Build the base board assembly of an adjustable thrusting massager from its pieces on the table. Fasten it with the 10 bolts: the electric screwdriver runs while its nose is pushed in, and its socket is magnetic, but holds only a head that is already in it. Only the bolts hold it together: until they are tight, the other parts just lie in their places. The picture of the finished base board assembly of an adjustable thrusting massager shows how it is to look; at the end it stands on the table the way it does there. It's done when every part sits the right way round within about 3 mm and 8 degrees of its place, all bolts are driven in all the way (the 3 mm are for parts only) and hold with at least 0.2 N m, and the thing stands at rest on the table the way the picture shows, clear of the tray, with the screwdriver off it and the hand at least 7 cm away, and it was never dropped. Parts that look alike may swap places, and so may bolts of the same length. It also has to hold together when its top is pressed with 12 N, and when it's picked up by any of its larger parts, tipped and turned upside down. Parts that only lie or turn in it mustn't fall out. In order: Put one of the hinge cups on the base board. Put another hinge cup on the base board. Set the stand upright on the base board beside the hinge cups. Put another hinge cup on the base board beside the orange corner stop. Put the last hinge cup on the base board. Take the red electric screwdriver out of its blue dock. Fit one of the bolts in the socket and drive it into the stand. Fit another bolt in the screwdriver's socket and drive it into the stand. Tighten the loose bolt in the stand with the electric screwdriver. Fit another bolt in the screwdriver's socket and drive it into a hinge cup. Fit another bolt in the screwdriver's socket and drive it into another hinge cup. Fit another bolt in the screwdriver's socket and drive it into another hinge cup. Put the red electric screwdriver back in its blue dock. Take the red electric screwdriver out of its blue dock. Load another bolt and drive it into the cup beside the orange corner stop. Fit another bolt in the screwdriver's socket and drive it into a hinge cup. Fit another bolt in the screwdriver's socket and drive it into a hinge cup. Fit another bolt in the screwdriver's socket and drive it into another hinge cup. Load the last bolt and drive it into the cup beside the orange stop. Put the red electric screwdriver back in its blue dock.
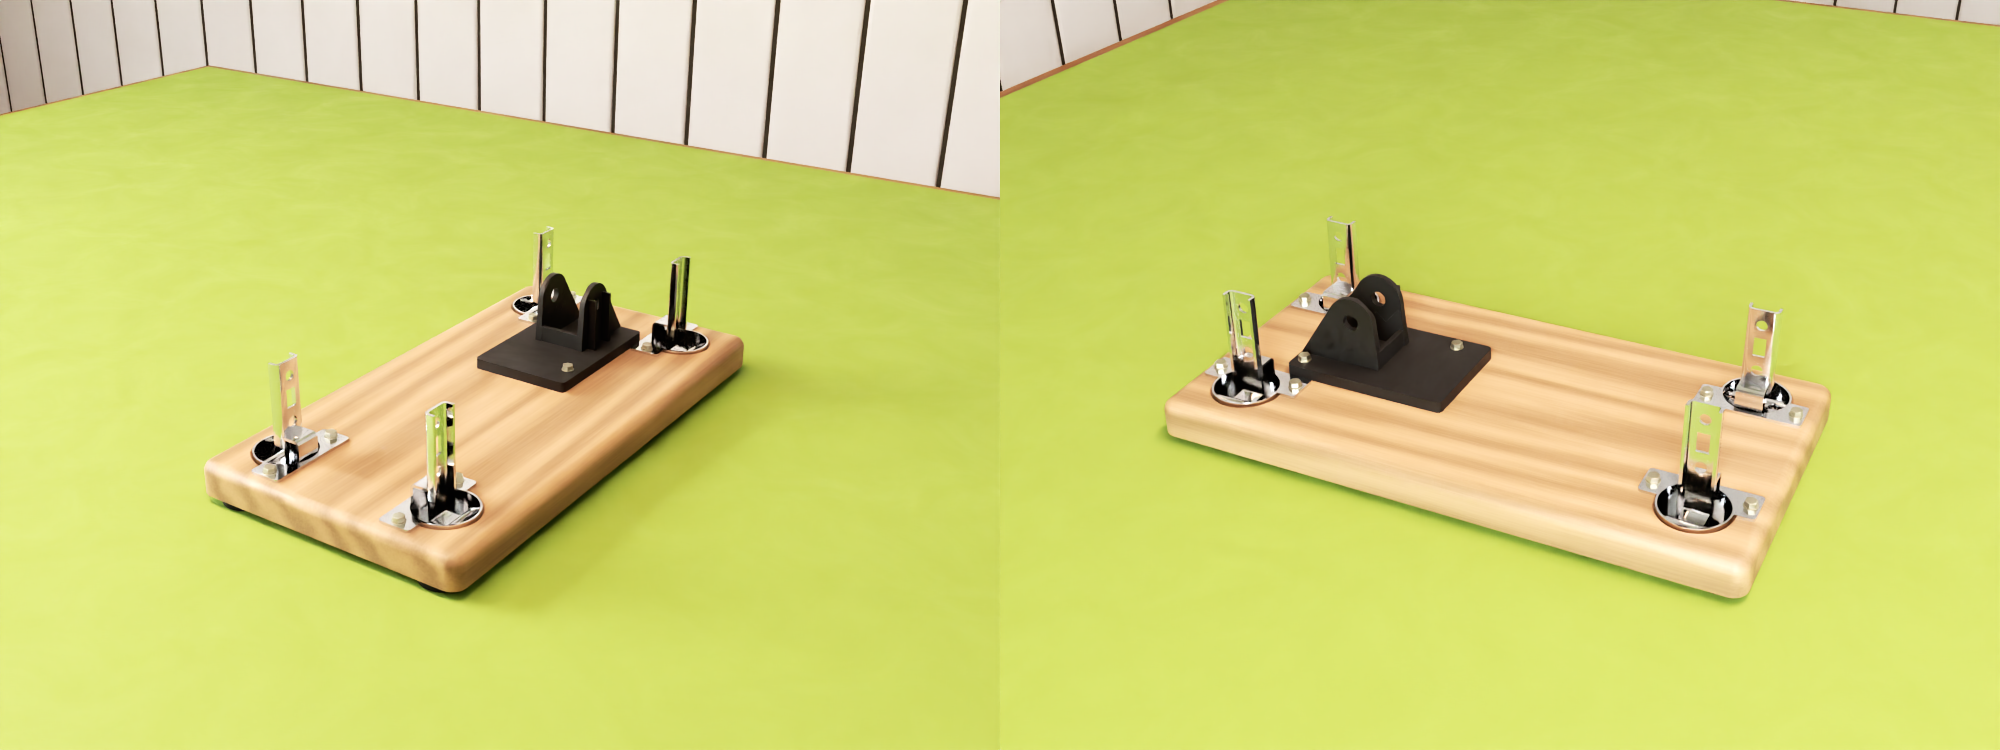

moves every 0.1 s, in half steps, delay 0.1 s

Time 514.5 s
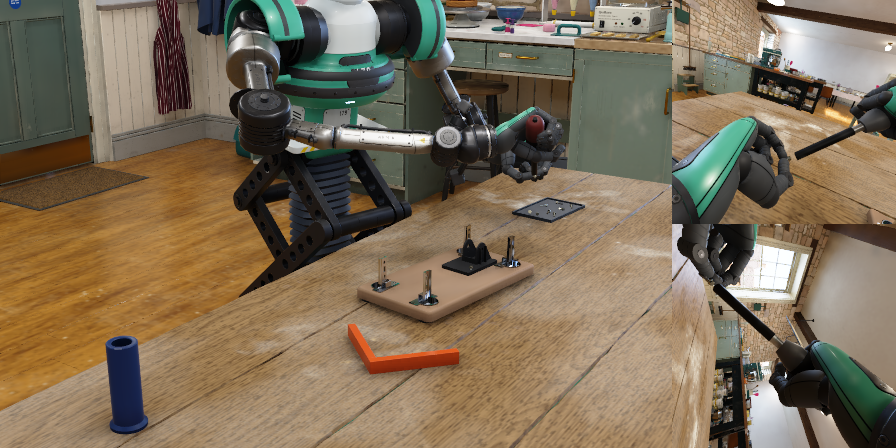C518 R607598647588532464548443567000t535562603i520536570m506535570r491530567l479529566e471585655 L601621683521553418404527493000t518459606i520447608m506456566r490458559l479459553e584619803

L495498498495484528500
L494496497495484528500l500500499
L495496496497488523500
L495496496498492513500
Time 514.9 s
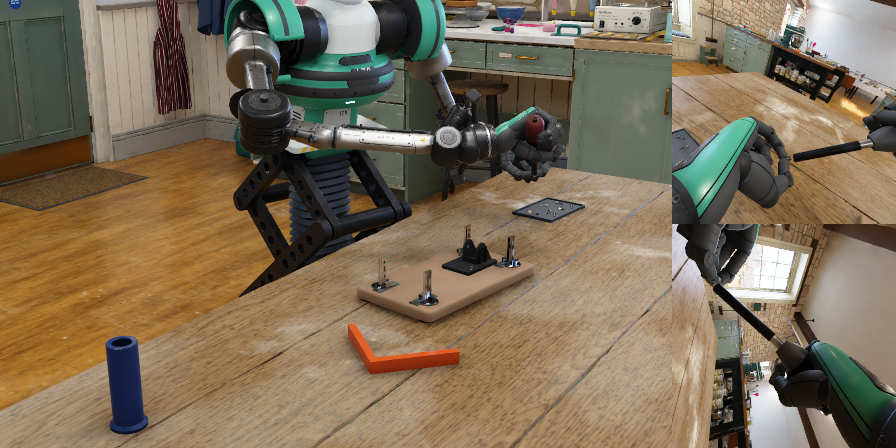C518 R607598647588532464548443567000t535562603i520536570m506535570r491530567l479529566e471585655 L600621682519553418402506481000t518459606i520447608m506456565r490458557l478459552e579622798

Rm499508486 L498496497498496505500
L499496498m500499499
L501496497
Rr499510483 L498496497
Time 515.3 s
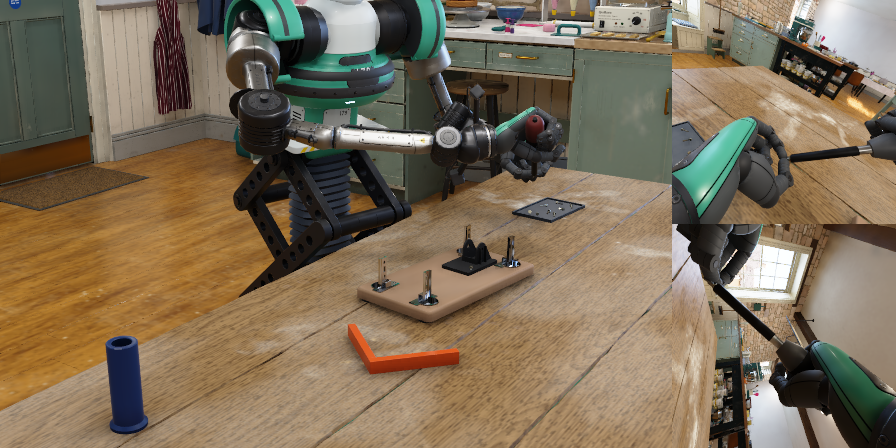C518 R607598647588532464548443567000t535562603i520536570m505535570r491530567l479529566e471585655 L600620681519553418402502478000t518459606i520447608m506455564r490458557l478459552e577623795

L498496497502506495500
L499498498503512489500
Ri502508488 L501498502505518484500t500496498
L501500502504520482500
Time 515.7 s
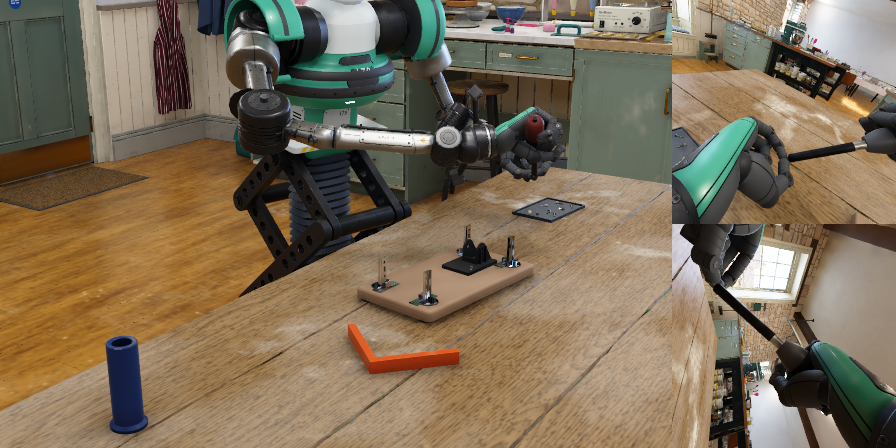C518 R607598647588532464548443567000t535562603i520536570m505535570r491530567l479529566e470585655 L600620680517554418402507484000t518459606i520447608m506455564r490458557l478459552e578622796

L500498500504512475500
Rl499510481 L500498500503504469500e513492506
Rm500508486 L500498500500496463500
L500500500498490464500
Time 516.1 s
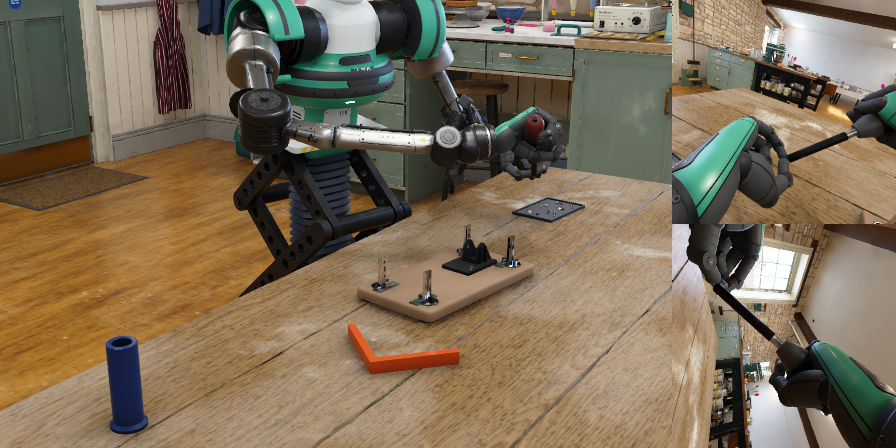C518 R607598647588532464548444567000t535562603i520536570m505535570r491530567l479528566e470585655 L600619681522552418404527491000t517459606i520446608m506455564r490458557l478459552e582620799

Ri501508487 L500500500500500484500
L500498500504516507500t501497498
L503496501506524522500
L503498501507526528500
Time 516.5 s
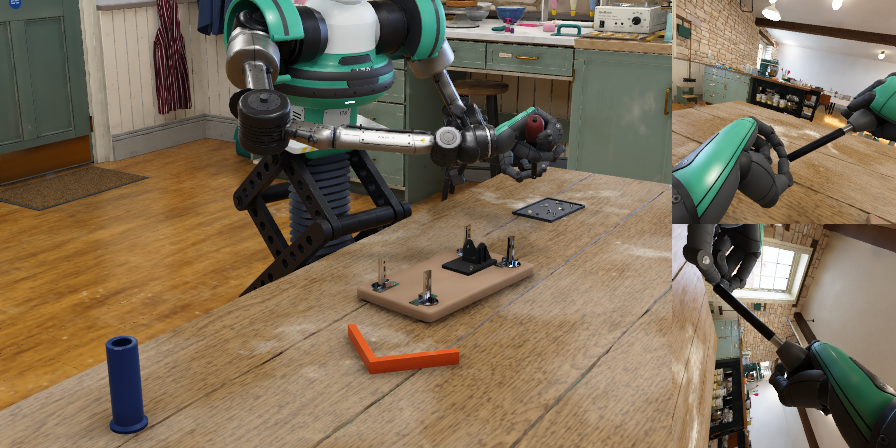C518 R607598647588531464548444567000t535562603i520536570m505535570r491530567l479528566e471585655 L600619680522552417406534496000t518459606i520446608m506455564r490458557l478459552e583619800

L503496501507526528500e542468522
Ri500508487 L503496498507524528500
L503496498506522527500
L502496499506520522500
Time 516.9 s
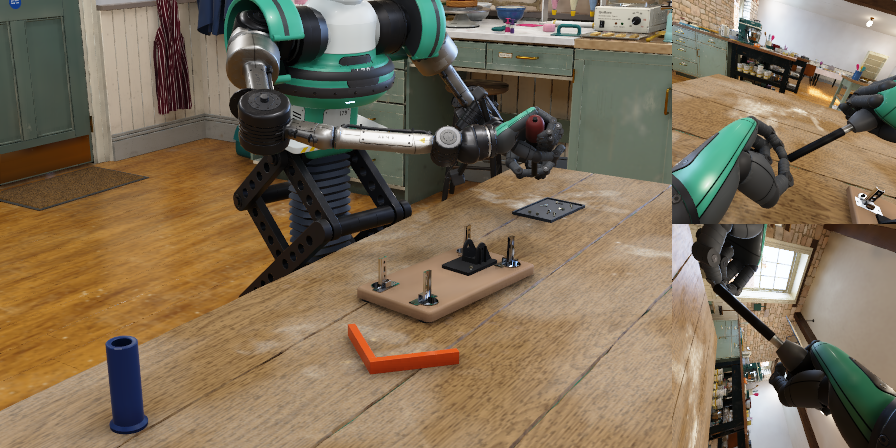C518 R607598647588531464548444567000t535563603i520536570m505535570r491530567l479528566e471585655 L600619680496558418402513514000t518459606i520447607m506455564r490458557l478459552e591613805

R499498503 L500498500503506505500
L498498501498490488500
Rt500502499 L496500500494480478500
L495498498492478474500
